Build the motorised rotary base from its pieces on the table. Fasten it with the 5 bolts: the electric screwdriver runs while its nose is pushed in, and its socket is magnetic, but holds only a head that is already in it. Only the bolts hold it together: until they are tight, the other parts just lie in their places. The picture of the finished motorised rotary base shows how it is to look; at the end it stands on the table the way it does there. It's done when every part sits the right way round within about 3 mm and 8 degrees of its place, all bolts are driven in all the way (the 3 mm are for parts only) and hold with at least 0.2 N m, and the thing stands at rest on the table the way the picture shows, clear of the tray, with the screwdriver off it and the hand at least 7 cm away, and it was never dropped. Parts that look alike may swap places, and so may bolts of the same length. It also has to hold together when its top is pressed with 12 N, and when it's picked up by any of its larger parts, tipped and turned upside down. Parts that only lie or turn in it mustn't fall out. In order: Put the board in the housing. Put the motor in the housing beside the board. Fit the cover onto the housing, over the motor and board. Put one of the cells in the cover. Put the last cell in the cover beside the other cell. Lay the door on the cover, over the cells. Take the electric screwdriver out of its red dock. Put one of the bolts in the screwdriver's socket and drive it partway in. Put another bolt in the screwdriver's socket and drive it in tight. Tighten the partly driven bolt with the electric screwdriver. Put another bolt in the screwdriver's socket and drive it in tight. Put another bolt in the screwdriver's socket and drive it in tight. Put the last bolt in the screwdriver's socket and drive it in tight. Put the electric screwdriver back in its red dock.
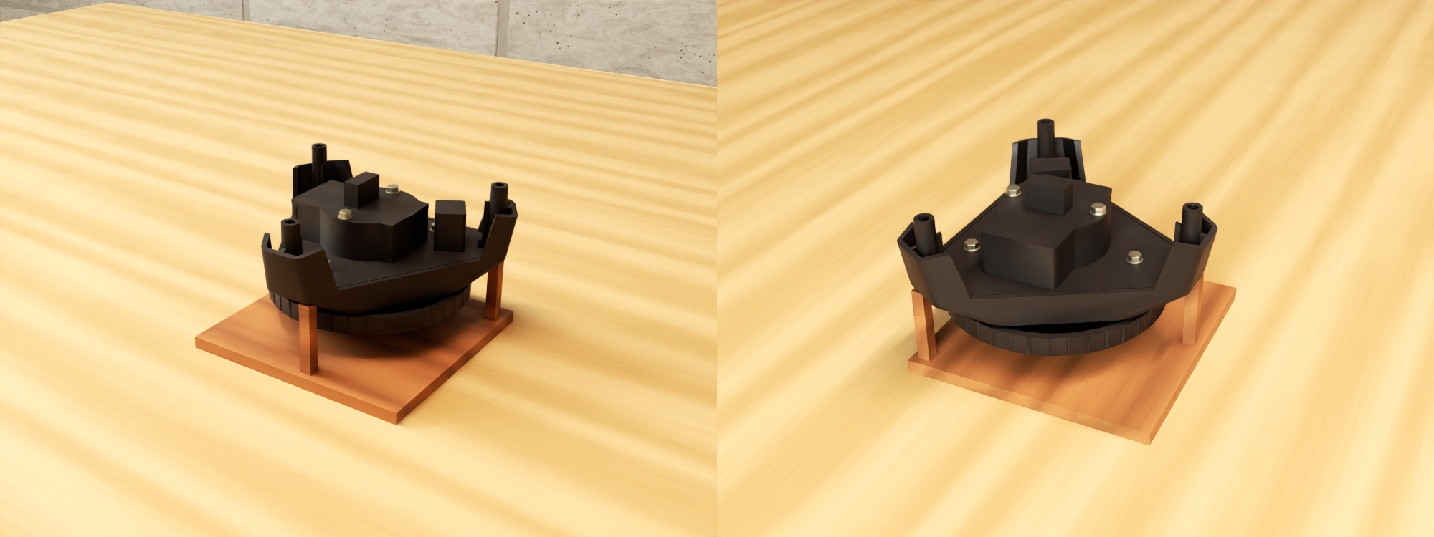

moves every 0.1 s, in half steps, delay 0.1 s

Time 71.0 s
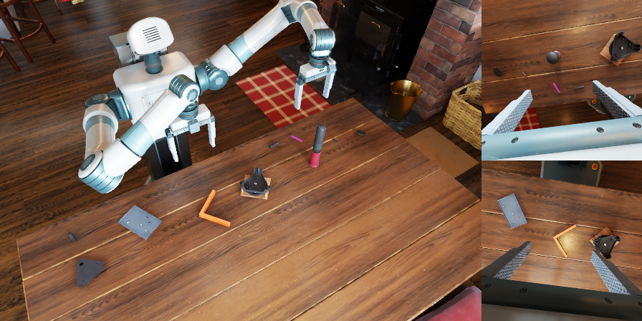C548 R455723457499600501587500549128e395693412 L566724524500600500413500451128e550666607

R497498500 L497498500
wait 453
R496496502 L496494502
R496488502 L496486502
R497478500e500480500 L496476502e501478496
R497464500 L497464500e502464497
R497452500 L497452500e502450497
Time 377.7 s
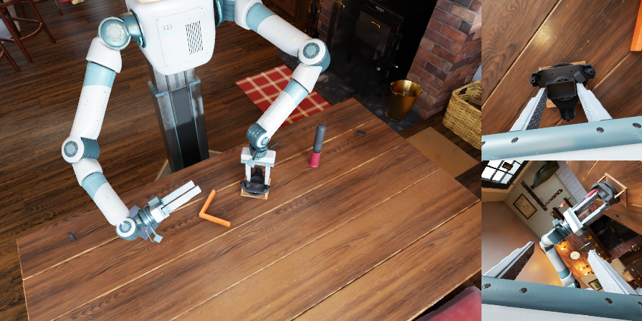C548 R456746438582483554468565569114e352727465 L512791477500600499402501519064e561671524

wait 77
L500496503
L500490503
L500480503
L500464503
L501452508500498500503
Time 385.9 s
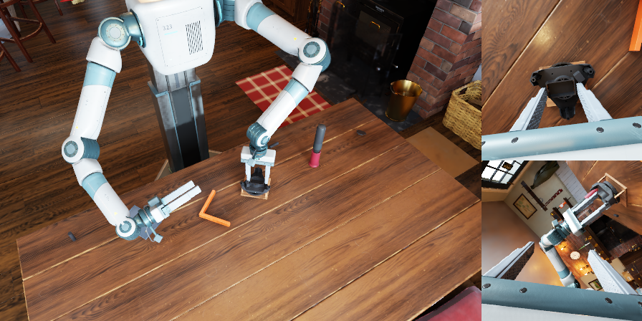C548 R456746438582483554468565569114e352727465 L512789478500600499402501519064e561671525

L508448523500492500500
L516456546500484500495
L527470576499472502500
L534484601499464502500e566506577
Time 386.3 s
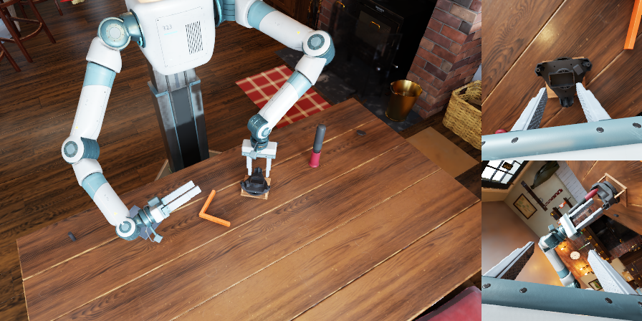C548 R456746438582483554468565569114e352727465 L513783480501600499401501516062e564665527

Re507500497 L538492611500460500500e570520592
L540500615502460501500
L541508618502458501500
L541522621502456501500
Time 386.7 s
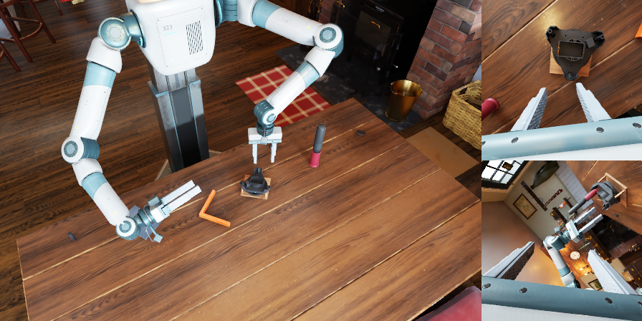C548 R456746438582483554468566569114e351727465 L520781499500600499400500492062e575667541

L540532622500456500500
L540542622500456500500e546554617
L541546621500458500500e542560626
L541548618502458501500
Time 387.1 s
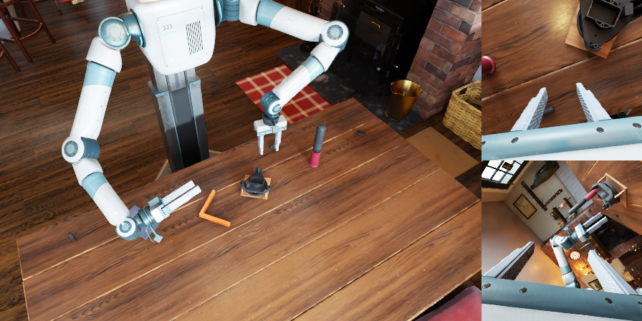C548 R456746438582483554468565569114e352726465 L526786518500600499405500468062e584673558

L538546611500460500500
L533540598500466500500
L524530576500474500500
L516520553500482500500
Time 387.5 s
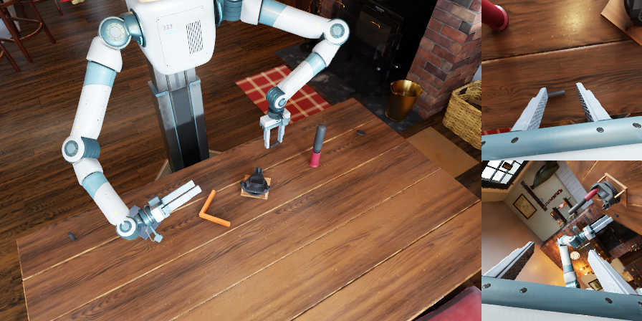C548 R456746439582483554468566569114e352726465 L532793534500600499413500450062e589681578

L509510531
hold
L501500506500498500500
hold
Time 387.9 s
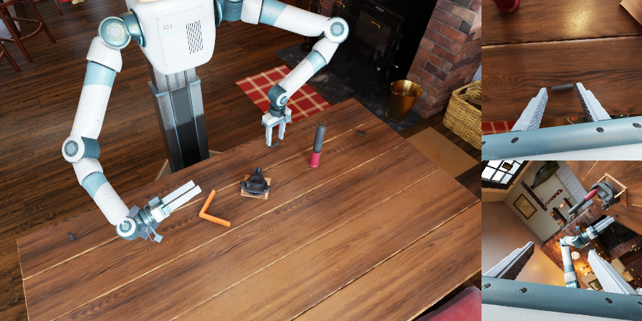C548 R456746439582483554468565569114e352726465 L534796540500600499418500443062e590682585

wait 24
L499500502
L498504503
L498508503
L498510503
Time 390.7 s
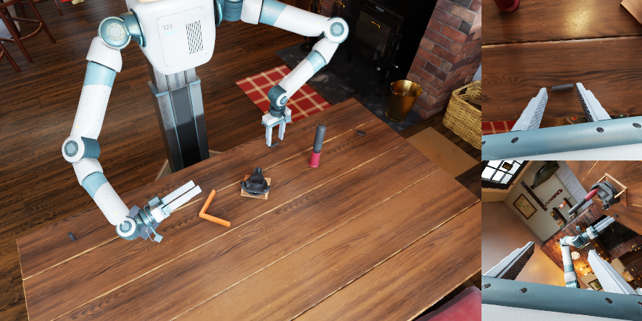C548 R456746439582483554468565569114e352726465 L534796540500600499418500443062e590683585

L498510503501500498500
L498512503
L496512502
L497512500
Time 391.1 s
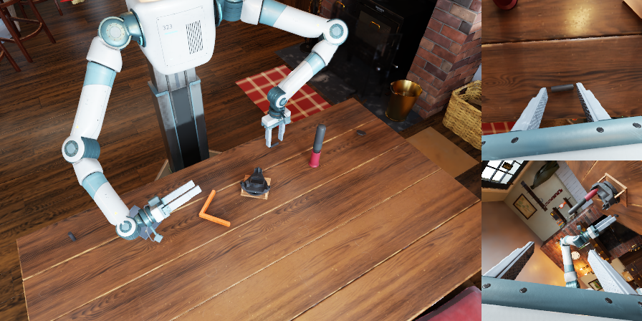C548 R456746439582483554468565569114e352726465 L534798541500600500418500443062e590684585

L497512500
L499510502
L499510502
hold
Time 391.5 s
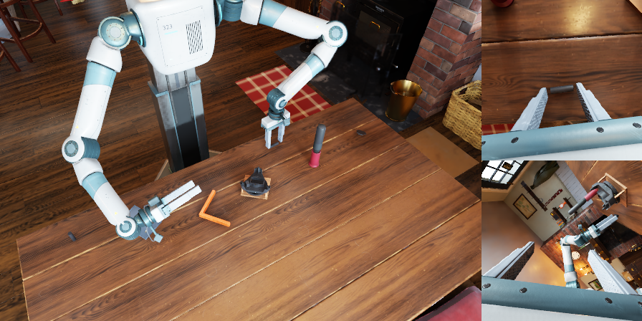C548 R456746439582483554468565569114e352726465 L534800541500600500418500443062e589686584

L499504502
hold
hold
hold
hold
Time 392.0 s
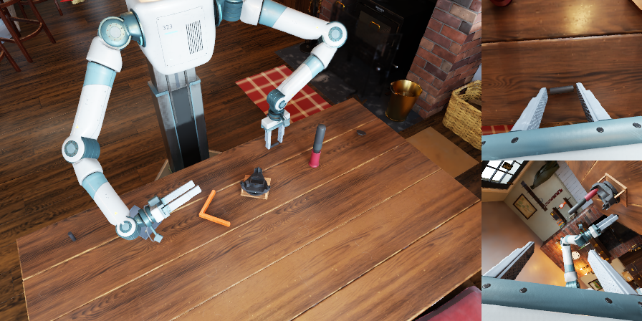C548 R456746439582483554468565569114e352726465 L534801541501600500418500443062e589686584

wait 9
L499498502500500500496
hold
L500500500500500500496
hold
L499500502500500500496
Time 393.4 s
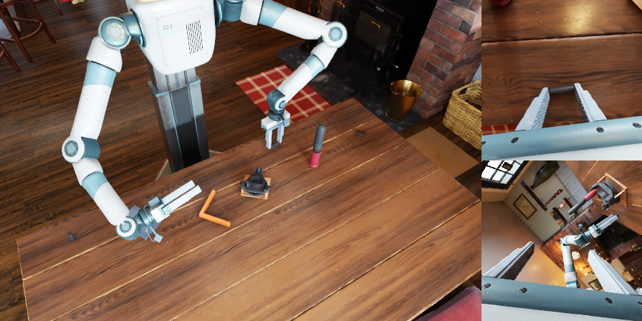C548 R456746439582483554468565569114e352726465 L534801541500600500418500443054e589686584

L499498502e500494493
L500498503500500500496
hold
L499498502500500500496
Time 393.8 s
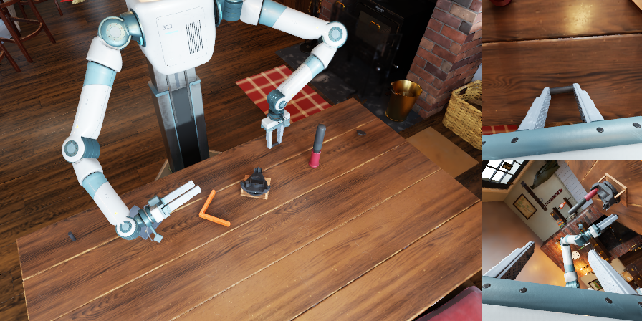C548 R456746439582483554468566569114e352726465 L534801541500600500418500443048e589686583

L499498502
L499498502500500500496
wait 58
L499498502
L499494502
L499488502500502500500
L496476495500504500500
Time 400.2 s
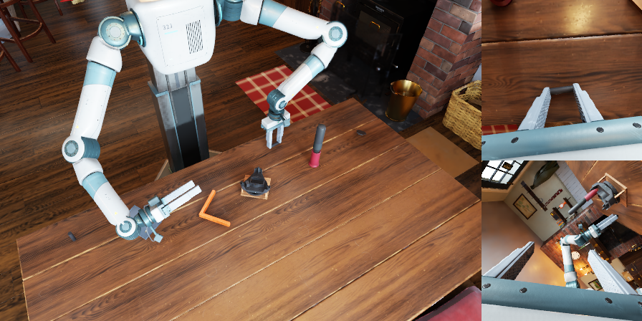C548 R456746439582483554468565569114e352726465 L534801541500600500418501443048e589686583

L492466484500508500500
L485456460500516500500
L475448435500524500500
L468444411500532500500e484462405
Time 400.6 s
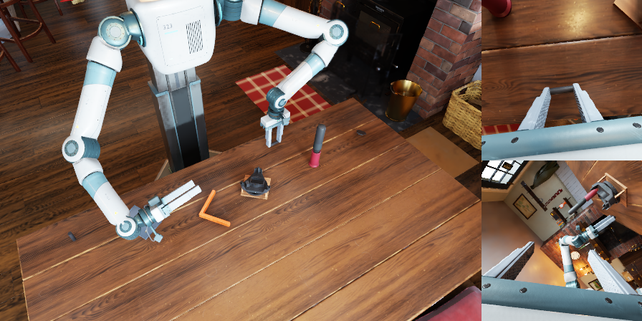C548 R456746439582483554468566569114e352726465 L532795537500600500415500448048e589683581

L463442397500538500500
L462444392500540500500
L461446393500540500500
L462446392500540500500
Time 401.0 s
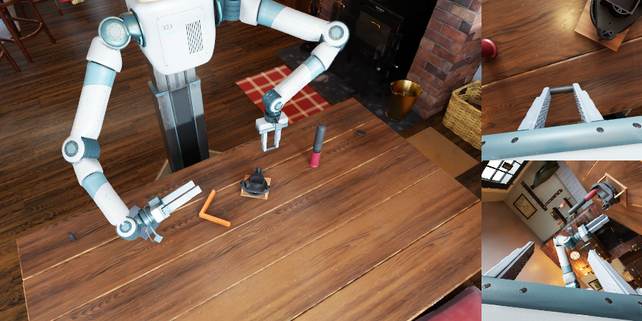C548 R456746438582483554468565569114e352726465 L527787520500600500406500466048e586677566

L460448388500542500500e457456395
L459456382499542502500
L458468381499544502500
L457480378499544502500
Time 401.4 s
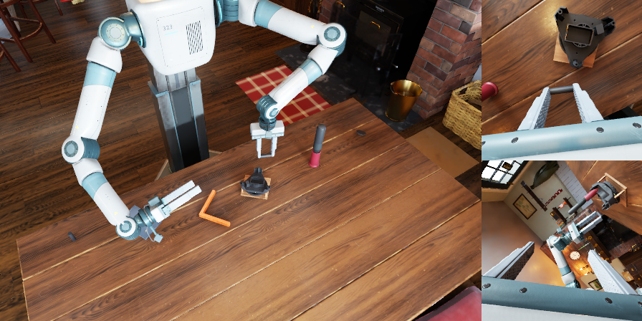C548 R456746439582483554468565569114e352727465 L521779502500600500401500489048e580671549

L458492381500544500500e433492405
L463502397498538499500
L471510420498530499500
L482514450497520500500
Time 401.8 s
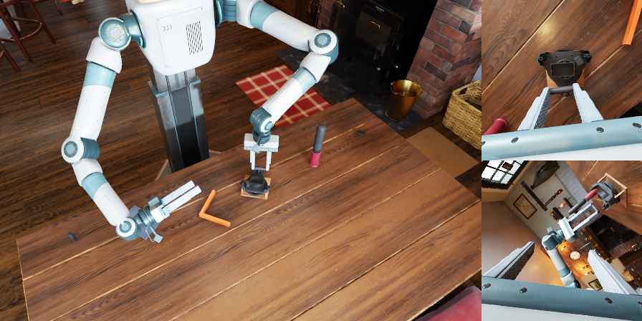C548 R456746438582483554468565569114e351727465 L514778483500600501401500513048e570669534

L491514474
L497510490
hold
hold
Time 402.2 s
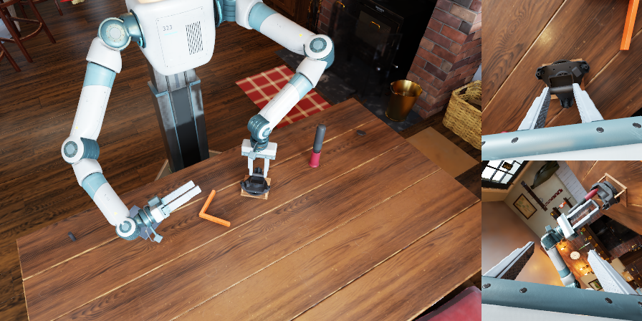C548 R456746438582483554468565569114e351727465 L513780478500600500402500519048e566671530

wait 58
L500500503
hold
L500504503
L500506503
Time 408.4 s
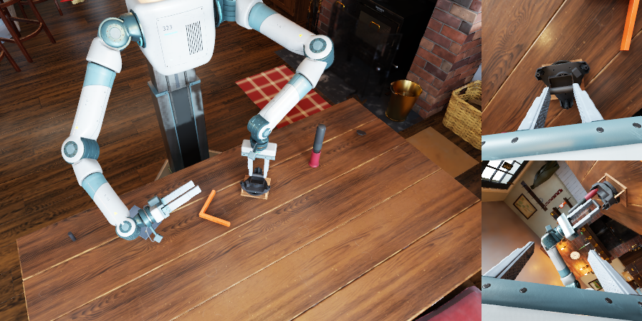C548 R456746438582483554468565569114e351727465 L513781478500600500402500519048e566671529

L500510503
L500512503
L499512502
L499512502
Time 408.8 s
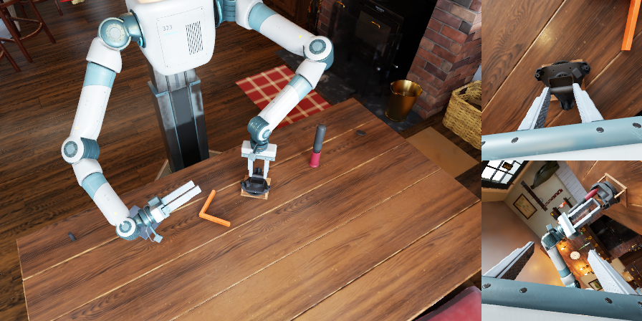C548 R456746438582483554468565569114e351727465 L513782478500600500402500519048e565672529

L500512503
L502512501
L502512501
L502510501
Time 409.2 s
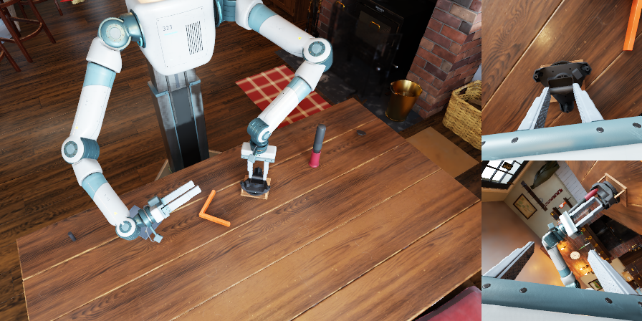C548 R456746438582483554468565569114e351727465 L512785478500600500402500519048e565674529

L500512503
L500512503
L500512503
L500510503
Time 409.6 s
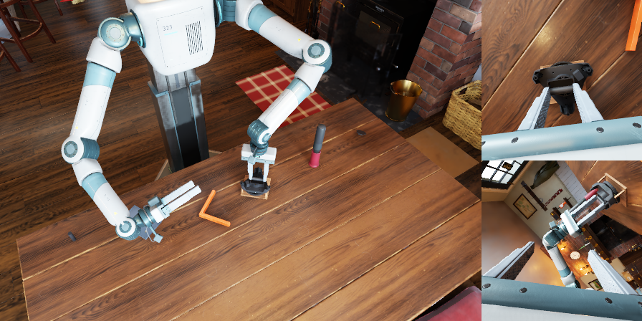C548 R456746438582483554468565569114e351727465 L512787478500600500402500519048e564675529

hold
L500504503
hold
hold
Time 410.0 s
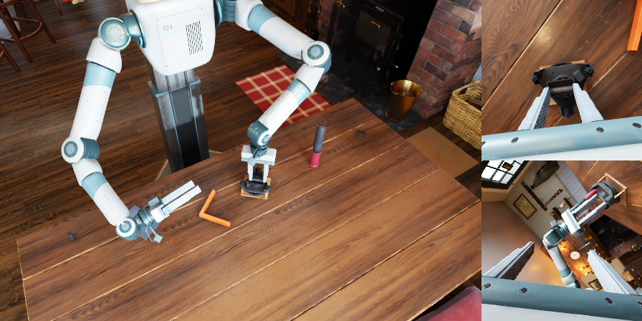C548 R456746439582483554468566569114e351727465 L512788478500600500402500519048e564676529

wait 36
L500502503500500500515
L500502503500500500506
hold
hold
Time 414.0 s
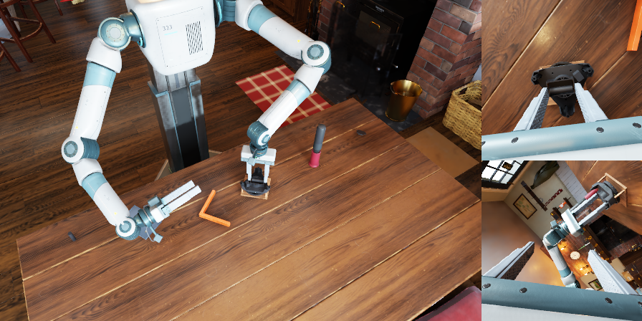C548 R456746439582483554468566569114e352727465 L512788478500600500402500519054e564676529

hold
hold
hold
hold
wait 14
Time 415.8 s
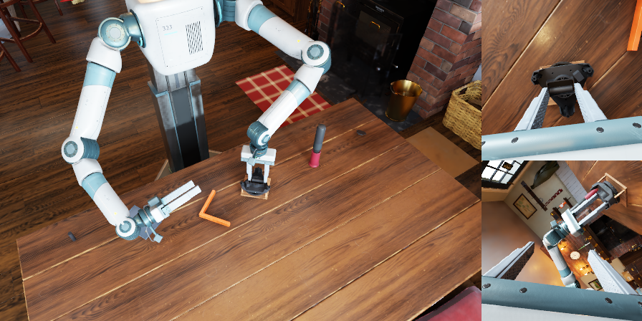C548 R456746438582483554468565569114e352727465 L512788478500600500402500519054e564676529

hold
hold
hold
hold
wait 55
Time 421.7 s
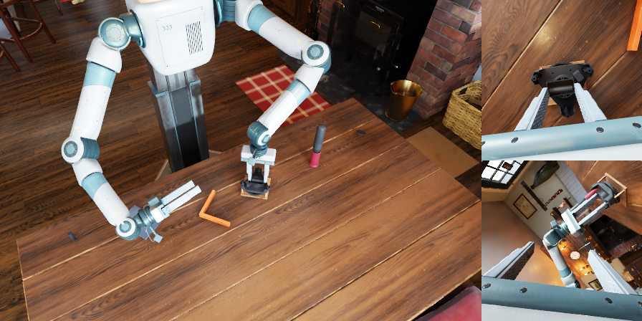C548 R456746438582483554468565569114e352727465 L512788478500600500402500519054e564676529

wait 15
R496500502496500502460 L502498504
R489504502490500503460 L502492504e498490496
R470514498477500508460 L502480504
R443526494457498516460 L500464503
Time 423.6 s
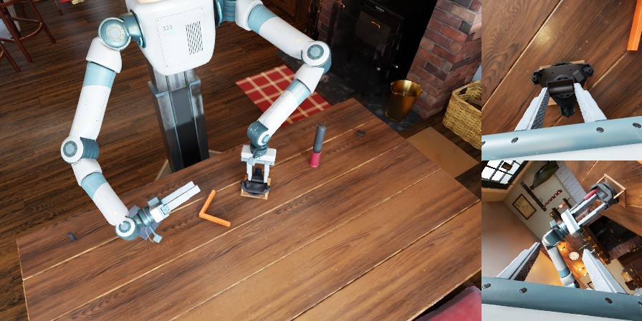C548 R455746438583485554468566567076e351726465 L513788478500600500402500519054e564676529

R418536491440494521462 L498458503
R401544488430490526500 L498462503
R392548486426484528500 L500472503
R388548484425480530500
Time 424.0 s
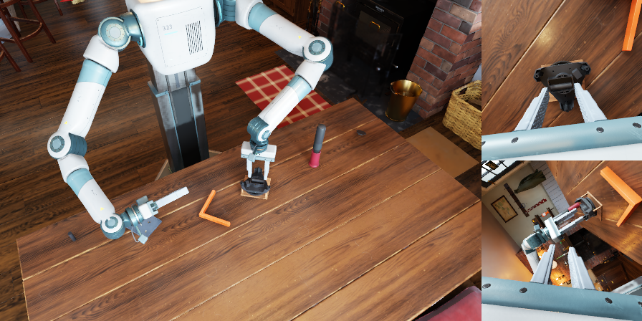C548 R446751437582504557461577550029e341718464 L512783478500600500402500519054e565672529

R384548480425474530500
R376550480425466532500
R372548479428460532500
R373546478432456533500
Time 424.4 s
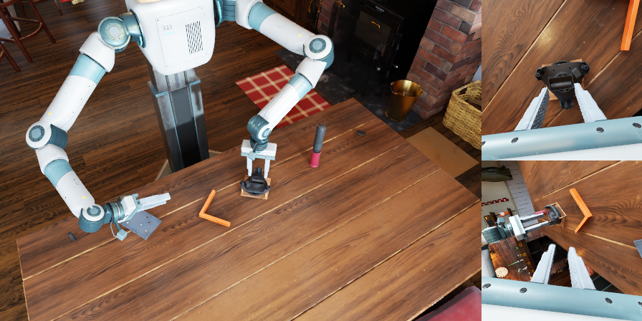C548 R428759434572541556445583511029e329706462 L512781478500600500402500519054e565671529

R376544477437454533500
R377542476443450535500
R377538476446448538500
R375536475450444538500
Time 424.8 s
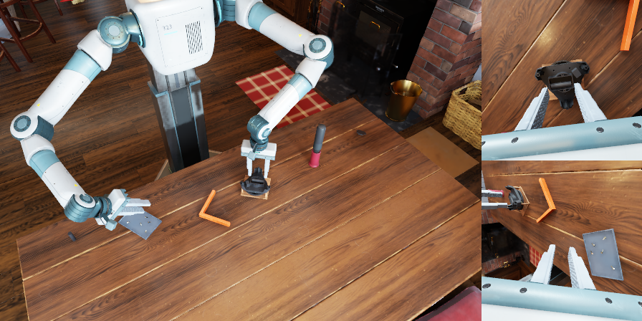C548 R405768430545575548434564462029e322697462 L512781478500600500402500519054e565671529

R371536474455442542500
R367536473459438544500
R364534474465434549500
R368532472469434549500
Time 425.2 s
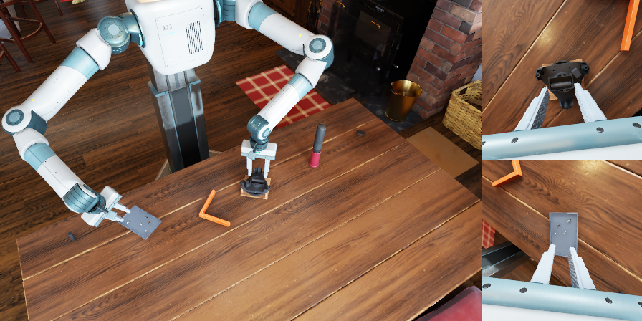C548 R384775426513593535441535428029e319691463 L512781478500600500402500519054e565671529

R372530472475436551500
R374526473482438553500
R375524475488440555500
R380522475492440556500
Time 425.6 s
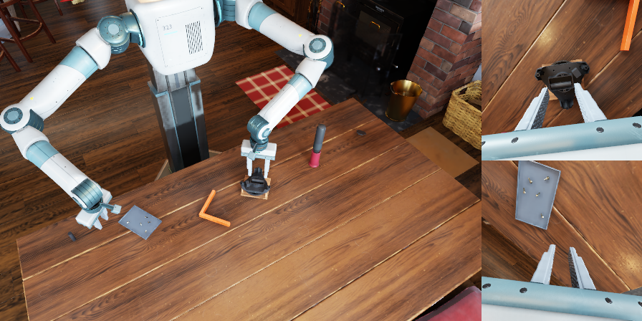C548 R363781421477595518465509407029e318690463 L512781478500600500402500519054e565671529

R396518480497448549500
R422512486498462540500
R450506491499476526500
R475502497500488514500
